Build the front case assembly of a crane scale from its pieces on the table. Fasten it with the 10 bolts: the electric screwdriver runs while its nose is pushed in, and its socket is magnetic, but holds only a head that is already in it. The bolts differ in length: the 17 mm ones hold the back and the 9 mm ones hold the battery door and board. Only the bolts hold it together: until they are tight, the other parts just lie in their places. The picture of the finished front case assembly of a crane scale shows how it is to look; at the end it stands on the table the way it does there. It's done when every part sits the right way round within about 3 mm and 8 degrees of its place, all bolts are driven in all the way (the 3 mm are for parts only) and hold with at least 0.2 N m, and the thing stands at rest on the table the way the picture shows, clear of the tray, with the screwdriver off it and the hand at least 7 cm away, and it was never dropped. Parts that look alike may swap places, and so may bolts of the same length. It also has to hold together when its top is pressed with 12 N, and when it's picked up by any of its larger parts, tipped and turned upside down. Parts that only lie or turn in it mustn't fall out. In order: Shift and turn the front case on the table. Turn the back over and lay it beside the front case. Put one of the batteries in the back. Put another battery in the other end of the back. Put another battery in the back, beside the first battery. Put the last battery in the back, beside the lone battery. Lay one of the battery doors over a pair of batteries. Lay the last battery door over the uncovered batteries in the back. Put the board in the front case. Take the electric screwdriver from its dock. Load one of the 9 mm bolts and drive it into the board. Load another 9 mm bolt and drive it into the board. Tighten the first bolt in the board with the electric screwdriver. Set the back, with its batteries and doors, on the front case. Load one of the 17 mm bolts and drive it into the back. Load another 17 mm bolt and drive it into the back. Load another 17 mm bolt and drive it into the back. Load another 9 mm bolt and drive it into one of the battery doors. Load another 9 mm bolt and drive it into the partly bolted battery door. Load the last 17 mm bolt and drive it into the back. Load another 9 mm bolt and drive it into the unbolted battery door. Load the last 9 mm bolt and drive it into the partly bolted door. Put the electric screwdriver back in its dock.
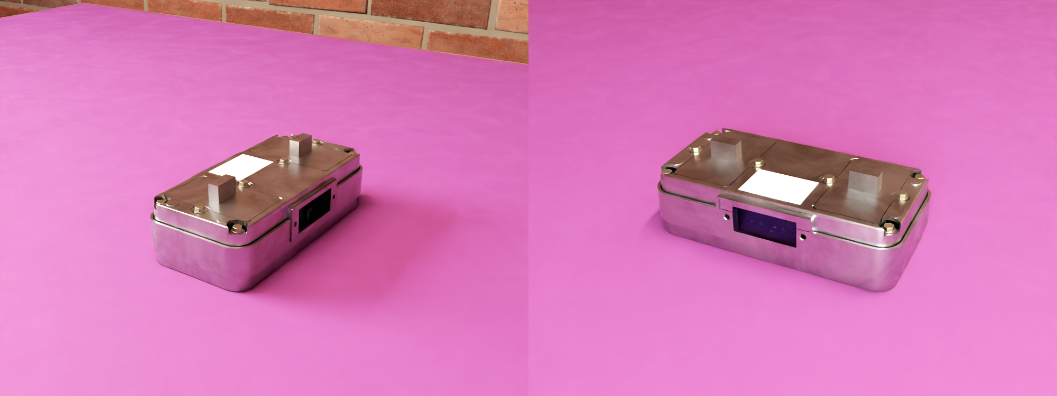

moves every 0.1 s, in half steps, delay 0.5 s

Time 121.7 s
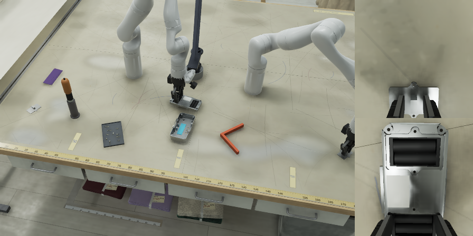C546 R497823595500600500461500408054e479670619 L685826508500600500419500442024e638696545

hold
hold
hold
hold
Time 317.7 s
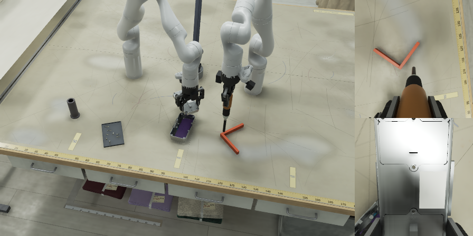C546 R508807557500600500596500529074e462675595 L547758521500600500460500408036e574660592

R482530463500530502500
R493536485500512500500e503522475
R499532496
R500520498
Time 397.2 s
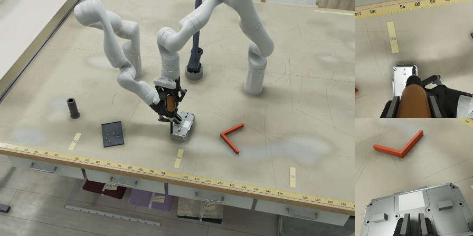C546 R496815548571567479456520413012e409690577 L489773532499600499407500537036e551673578

L500510500
hold
L500510502
hold
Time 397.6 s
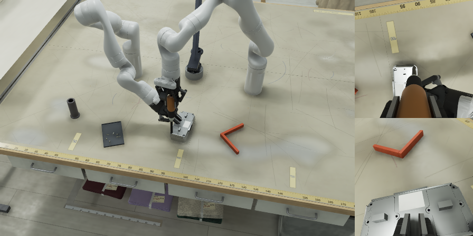C546 R496815548571567479456520413012e409690577 L489773532499600499407499537036e551673577

L502510502
hold
L502512500
hold
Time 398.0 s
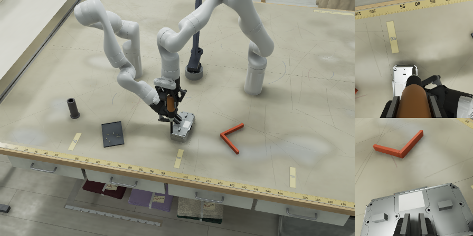C546 R496815548571567479456520413012e409690577 L489773532499600499407500537036e551673577

hold
hold
hold
hold
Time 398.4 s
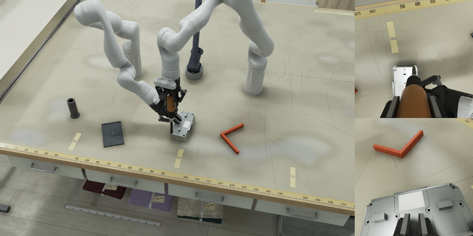C546 R496815548571567479456520413012e409690577 L489773532499600499407499537036e551673577

L502512502
L502512502
hold
hold
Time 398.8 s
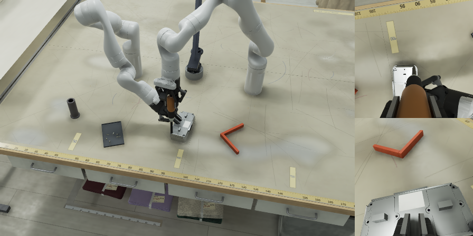C546 R496815548571567479456520413012e409690577 L489773532499600499407500537036e551673577

hold
hold
hold
L502512502
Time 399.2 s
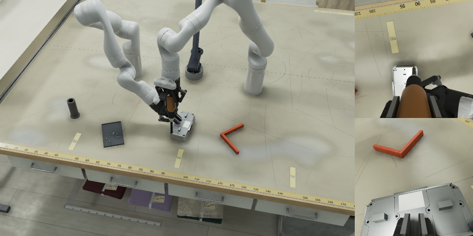C546 R496815548571567479456520413012e409690577 L489774532499600499407500537036e551673577

hold
L502512500
hold
hold
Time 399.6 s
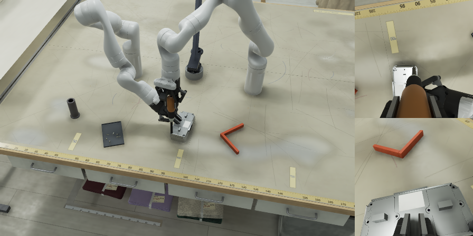C546 R496815548571567479456520413012e409690577 L489774532499600499407499537036e551673577

hold
hold
hold
L502512502
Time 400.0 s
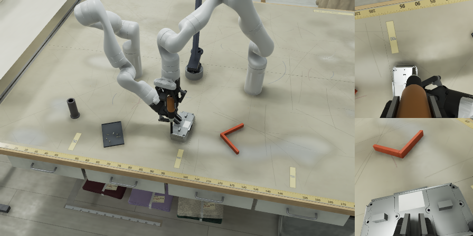C546 R496815548571567479456520413012e409690577 L489774532499600499407500537036e551673577

hold
L502512502
hold
L500510502502500498500
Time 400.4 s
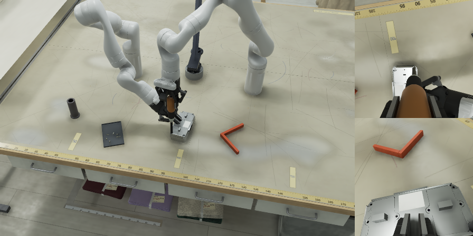C546 R496815548571567479456520413012e409690577 L489774532499600499407499537036e551673577

hold
hold
hold
L502512502
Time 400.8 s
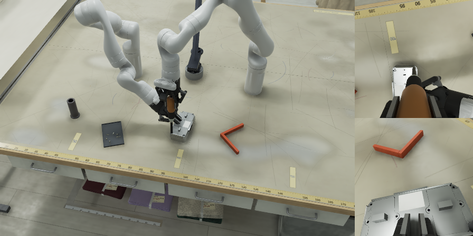C546 R496815548571567479456520413012e409690577 L489774532499600499407499537036e551673577

L503512503
hold
hold
hold
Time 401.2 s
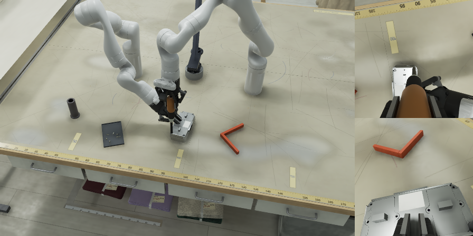C546 R496815548571567479456520413012e409690577 L489774532499600499407500537036e550673577

hold
hold
hold
hold
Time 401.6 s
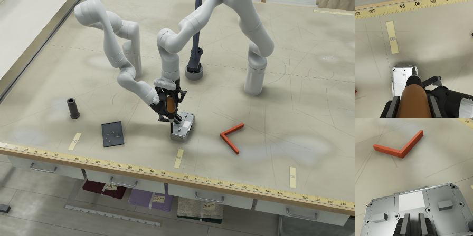C546 R496815548571567479456520413012e409690577 L489774532499600499407500537036e551673577

hold
hold
hold
hold
